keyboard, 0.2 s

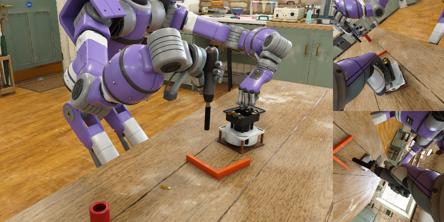R 153 218 776, 92 35 16, -22 12 97, 0, tips 64 97 79, 21 34 79, 6 30 68, -11 29 66. L 266 386 1034, 0 100 8, 75 -6 66, 0, tips 18 -41 105, 19 -53 107, 7 -45 63, -10 -43 55. Base. Camera 1254, 0 36 93, 100 0 0

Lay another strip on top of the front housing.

L> f1 s1
